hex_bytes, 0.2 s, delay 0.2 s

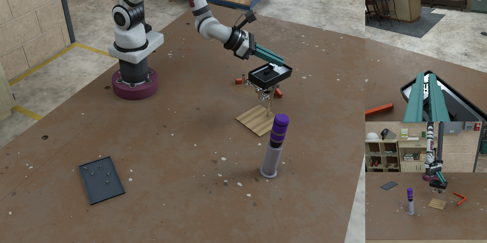R 292 543 903, 90 43 -6, -11 9 -99, 6. Camera 767, 0 66 75, 100 -1 0

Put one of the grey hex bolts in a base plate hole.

7EE7FE804800800800EFF
